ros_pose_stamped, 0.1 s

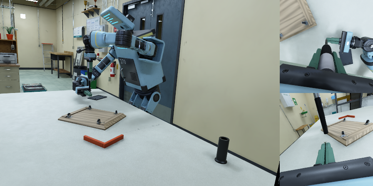R 450 89 79, -17 97 -16, 98 17 0, 2. L 458 99 261, -1 1 -100, 0 -100 -1, 31. Base. Camera 966 1506 419, -55 -81 -20, -83 55 6
right_pose: {position: {x: 0.4504, y: 0.0889, z: 0.0788}, orientation: {x: -0.490, y: -0.583, z: -0.416, w: 0.497}}
right_gripper: {position: 0.0016}
left_pose: {position: {x: 0.4579, y: 0.0993, z: 0.2612}, orientation: {x: -1.000, y: 0.001, z: 0.005, w: 0.005}}
left_gripper: {position: 0.0312}
base: {forward: 0.0000, left: 0.0000, turn_left: 0.000}

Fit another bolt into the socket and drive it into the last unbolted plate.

right_pose: {position: {x: 0.4503, y: 0.0887, z: 0.0789}, orientation: {x: -0.490, y: -0.583, z: -0.416, w: 0.496}}
right_gripper: {position: 0.0005}
left_pose: {position: {x: 0.4579, y: 0.0988, z: 0.2616}, orientation: {x: -1.000, y: 0.001, z: 0.005, w: 0.001}}
left_gripper: {position: 0.0003}
base: {forward: -0.0001, left: 0.0000, turn_left: 0.000}
